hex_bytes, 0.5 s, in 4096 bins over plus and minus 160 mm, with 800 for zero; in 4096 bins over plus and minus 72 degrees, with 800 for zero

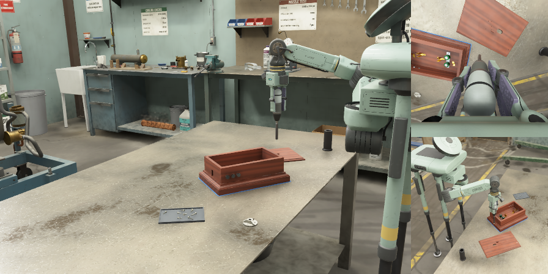R 292 334 1637, 1 100 0, 81 -1 59, 35. Base. Camera 1359, -1 27 96, 100 3 0

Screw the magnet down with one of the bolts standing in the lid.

7D326D7E47FA8005DDFFF800800800
